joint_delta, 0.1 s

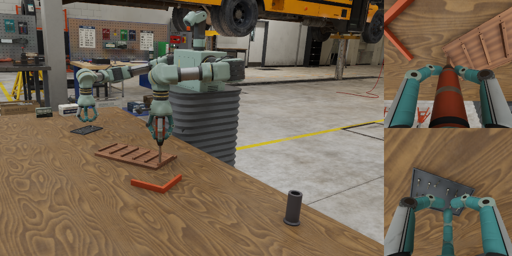R joints 73 32 -73 77 -145 116 -17, 584 -220 45, 0 0 -100, -94 -35 0, 14, tips 0 -15 133, 13 7 133, -13 7 133. L joints 102 63 -106 90 -117 102 -66, 493 437 127, 0 1 -100, 50 -87 -1, 27, tips 0 22 145, 18 -10 145, -19 -9 145. Torso joints 293. Base. Camera 1074 1505 502, -54 -80 -27, -83 55 4

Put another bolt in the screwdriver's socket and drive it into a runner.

R500499500499500500500499t500500500i499500500m501500500 L494500500499502494501485t498472484i466521471m537520470
